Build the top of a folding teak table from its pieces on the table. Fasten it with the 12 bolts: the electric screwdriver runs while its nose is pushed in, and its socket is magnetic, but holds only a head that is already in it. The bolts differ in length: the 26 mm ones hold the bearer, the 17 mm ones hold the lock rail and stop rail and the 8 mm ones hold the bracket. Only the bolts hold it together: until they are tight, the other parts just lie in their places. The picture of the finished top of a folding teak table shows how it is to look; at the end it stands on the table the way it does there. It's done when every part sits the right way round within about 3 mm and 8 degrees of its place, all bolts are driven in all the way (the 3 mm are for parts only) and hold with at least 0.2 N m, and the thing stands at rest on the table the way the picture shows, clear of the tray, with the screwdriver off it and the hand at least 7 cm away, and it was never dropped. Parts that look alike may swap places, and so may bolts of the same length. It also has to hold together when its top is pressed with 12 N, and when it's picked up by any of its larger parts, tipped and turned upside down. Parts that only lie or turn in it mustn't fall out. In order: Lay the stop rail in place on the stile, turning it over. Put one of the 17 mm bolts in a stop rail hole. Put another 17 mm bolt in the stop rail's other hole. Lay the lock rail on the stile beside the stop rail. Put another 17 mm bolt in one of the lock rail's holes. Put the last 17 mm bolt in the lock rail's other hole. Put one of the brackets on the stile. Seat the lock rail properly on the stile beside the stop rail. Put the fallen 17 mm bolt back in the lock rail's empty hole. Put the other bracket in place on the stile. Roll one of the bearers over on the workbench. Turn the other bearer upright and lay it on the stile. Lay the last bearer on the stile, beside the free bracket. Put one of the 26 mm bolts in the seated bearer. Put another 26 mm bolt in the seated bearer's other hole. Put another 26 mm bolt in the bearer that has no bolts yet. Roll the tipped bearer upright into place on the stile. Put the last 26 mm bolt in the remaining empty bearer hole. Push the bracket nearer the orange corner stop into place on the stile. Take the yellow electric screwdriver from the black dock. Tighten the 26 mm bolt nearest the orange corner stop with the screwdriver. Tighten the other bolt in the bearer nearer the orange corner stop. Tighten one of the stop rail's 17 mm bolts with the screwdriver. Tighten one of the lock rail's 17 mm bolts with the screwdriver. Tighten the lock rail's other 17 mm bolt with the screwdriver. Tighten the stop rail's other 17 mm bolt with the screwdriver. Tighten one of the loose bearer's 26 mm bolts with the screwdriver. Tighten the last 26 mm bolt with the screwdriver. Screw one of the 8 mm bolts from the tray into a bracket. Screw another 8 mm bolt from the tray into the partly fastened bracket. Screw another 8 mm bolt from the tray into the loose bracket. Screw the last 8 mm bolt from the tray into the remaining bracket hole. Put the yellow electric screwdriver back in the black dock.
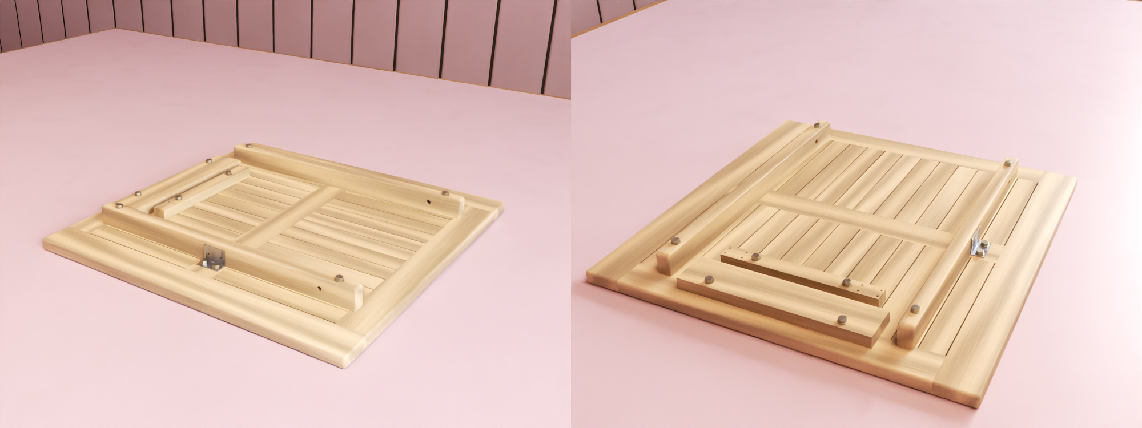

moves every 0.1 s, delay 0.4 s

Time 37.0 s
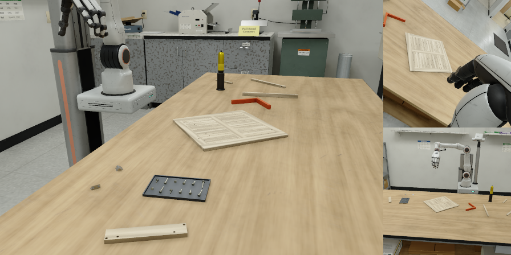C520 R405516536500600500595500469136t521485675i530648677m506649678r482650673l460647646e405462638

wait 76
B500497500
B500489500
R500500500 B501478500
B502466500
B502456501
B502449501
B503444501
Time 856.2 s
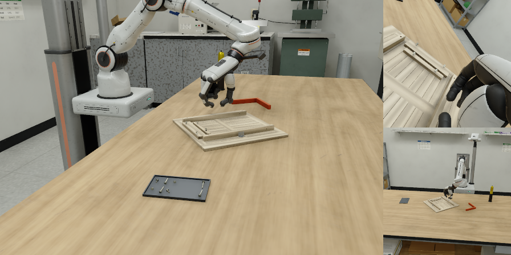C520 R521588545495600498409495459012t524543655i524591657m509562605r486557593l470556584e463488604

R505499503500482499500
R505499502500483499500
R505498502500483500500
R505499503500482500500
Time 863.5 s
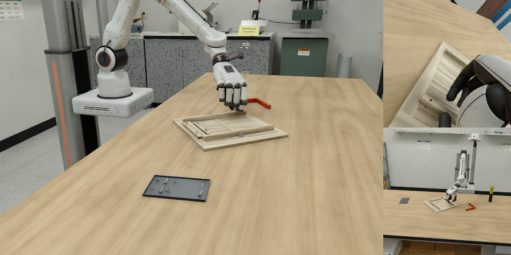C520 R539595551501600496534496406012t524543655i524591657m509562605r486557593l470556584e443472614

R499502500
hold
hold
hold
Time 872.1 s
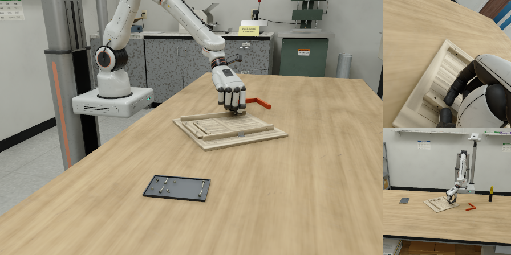C520 R538598552503600497535496406000t525551655i527577657m509564589r485561579l469560572e444472613

hold
hold
hold
hold
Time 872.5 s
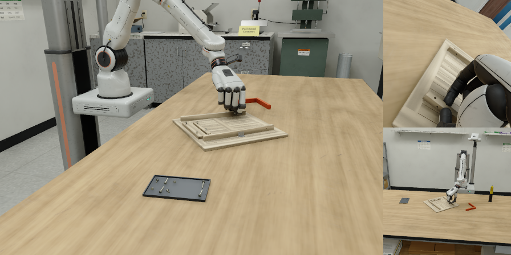C520 R538598552503600496535496406000t525551655i527577657m509564589r485561580l469560572e444472613

hold
hold
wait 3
R499500500
R499499499
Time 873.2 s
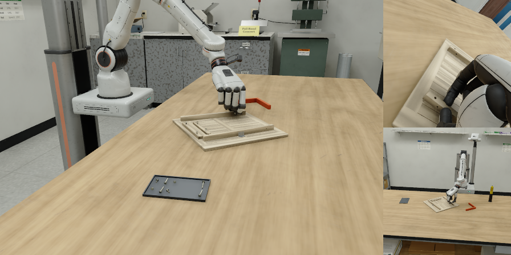C520 R538598552503600497535496406000t525551655i527577657m509564589r485561579l469560572e444472613

hold
R500499500
R500498500
hold
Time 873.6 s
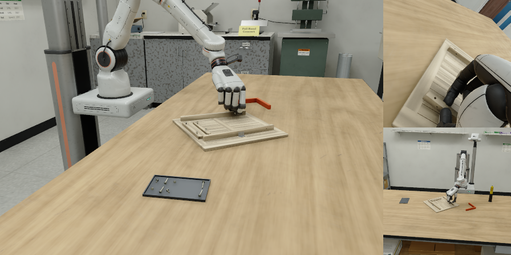C520 R538598552503600497535496406000t525551655i527577657m509564589r485561580l468560572e444472613

R499499500l501499500
hold
hold
hold
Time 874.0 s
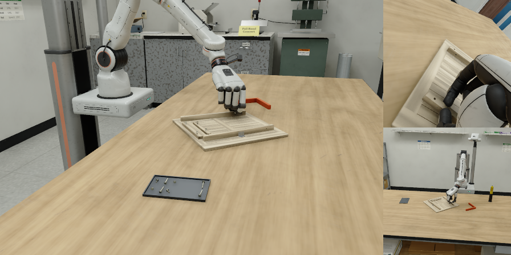C520 R538598552502600496535496406000t525550655i527577657m509564589r485561580l468560572e444472613

hold
hold
hold
hold
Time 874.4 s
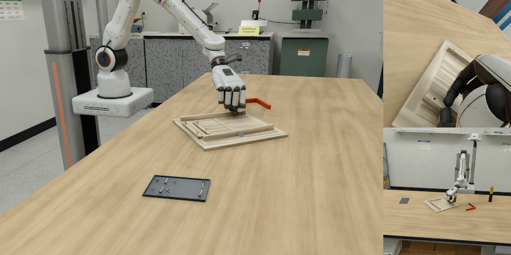C520 R538598552503600497535496406000t525551655i527576657m509564589r485561579l469559572e444472613

hold
hold
hold
hold
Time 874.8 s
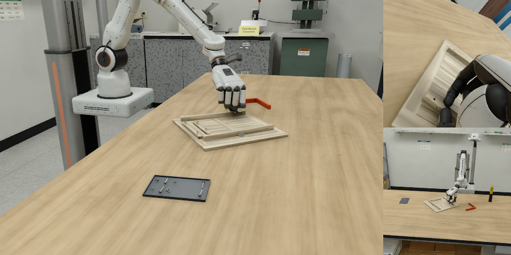C520 R538597552503600497535496406000t525551655i527576657m509564589r485561580l469559572e444472613

hold
hold
hold
hold
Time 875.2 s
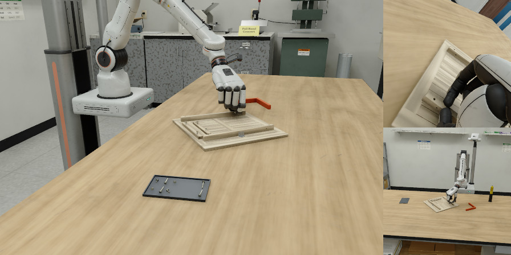C520 R538598552503600497535496406000t525551655i527576657m509564589r485561579l469559572e444472613

hold
Ri500495498
hold
hold
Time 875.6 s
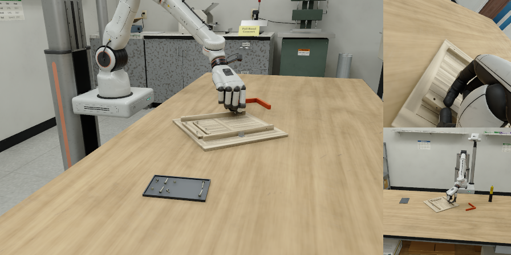C520 R538598552503600497535496406000t525551655i527576657m509564589r485561580l468559572e444472613

hold
hold
hold
hold
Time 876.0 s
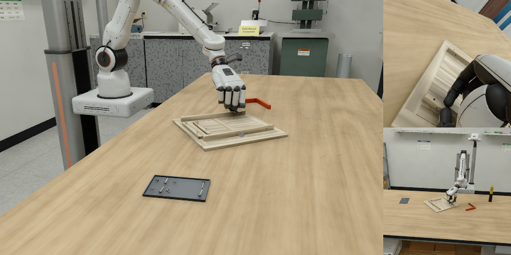C520 R538597552503600496535496406000t525551655i526576657m509564589r485561579l469559572e444472613

hold
hold
Rt500505498
hold
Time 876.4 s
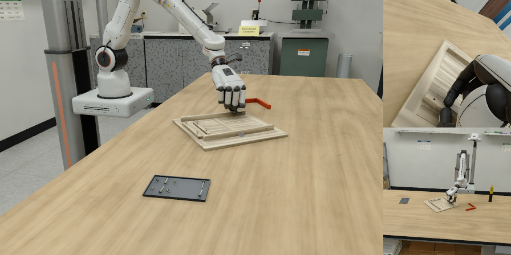C520 R538597552503600497535496406000t525551655i526576657m509564589r485561580l469559572e444472613

hold
hold
hold
hold
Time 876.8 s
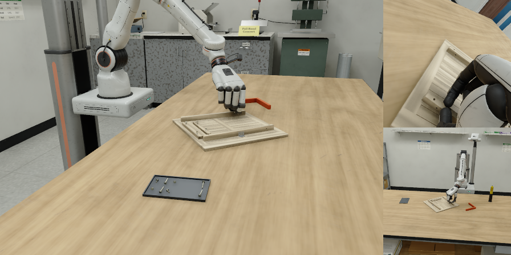C520 R538597552503600497535496406000t525551655i526576657m509564589r485561579l469559572e444472613

hold
hold
hold
hold
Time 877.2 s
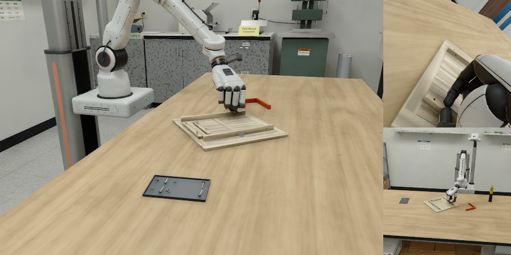C520 R538597552503600497535496406000t525552655i526576656m509564589r485561580l469559572e444472613

hold
hold
hold
hold
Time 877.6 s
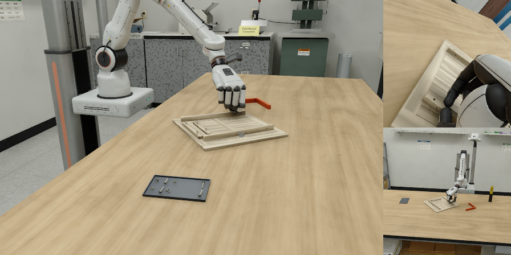C520 R538597552503600497535496406000t525551655i526576657m509564589r485561580l469559572e444472613

hold
hold
hold
hold
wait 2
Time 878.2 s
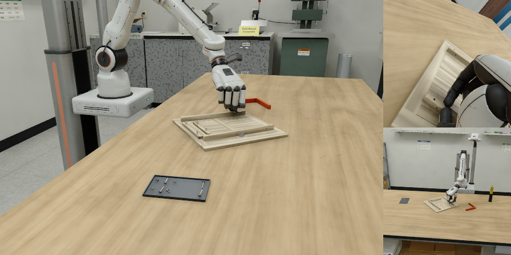C520 R538597552503600497535496406000t525551655i526576656m509564589r485561579l469559572e444472613

Rt500505498
hold
hold
hold
